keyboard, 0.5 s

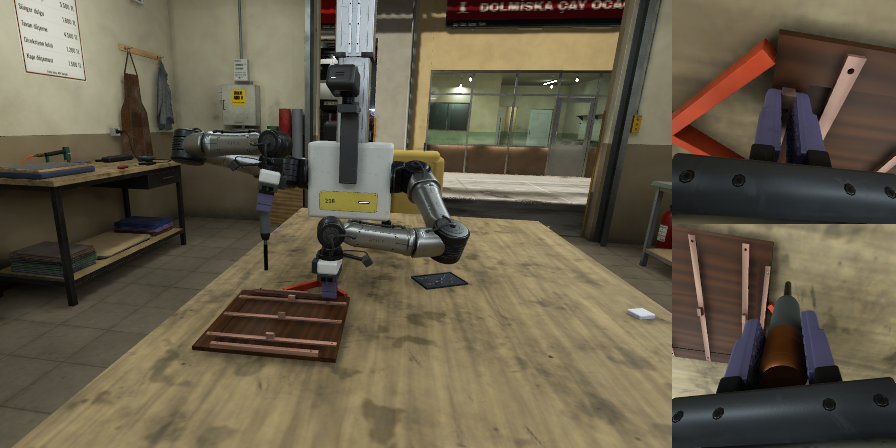R -197 224 1055, -20 98 -4, -18 1 98, 30. L -8 447 980, 0 100 1, -16 1 -99, 9. Base. Camera 1235, 1 25 97, 100 -2 0

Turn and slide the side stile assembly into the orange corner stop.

R> d1 f2 w6 x30 L> a1 f4 s5 k1 x9
